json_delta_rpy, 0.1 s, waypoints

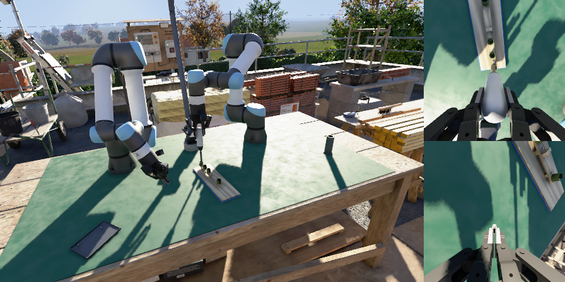R 399 -234 76, 19 44 -88, 56 69 46, 2. L 261 -19 214, 2 -2 -100, 0 -100 2, 31. Camera 1313 -317 676, -85 29 -43, 35 94 -5

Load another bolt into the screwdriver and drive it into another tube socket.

{"right": {"position": {"x": -11.8, "y": 26.0, "z": 0.8}, "rotation": {"roll": 4.9, "pitch": 4.0, "yaw": -6.2}, "grip": 0.00}, "left": {"position": {"x": -0.6, "y": 0.7, "z": -4.0}, "rotation": {"roll": 0.0, "pitch": 0.4, "yaw": 0.0}, "grip": 0.26}}
